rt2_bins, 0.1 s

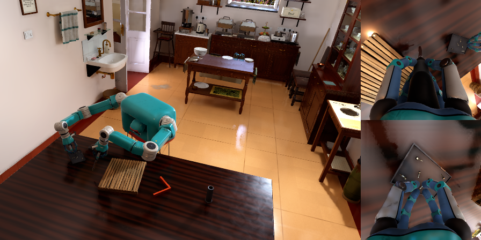R 540 -230 805, -16 29 -94, 38 90 22, 12, tips 0 -12 123, 12 0 123, 0 13 123, -12 0 123. L 516 88 937, 16 -31 -94, 67 -66 33, 22, tips 0 20 123, 19 0 122, 0 -16 122, -16 0 122. Base. Camera 1261 1415 2069, -66 -57 -49, -69 72 8

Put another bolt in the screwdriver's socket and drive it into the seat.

0 127 129 128 120 136 96 230 128 128 128 128 128 128 128 128 128 128 128 128 131 144 130 133 136 145 239 128 128 128 128 128 128 128 128 128 128 128 128 128 128 128
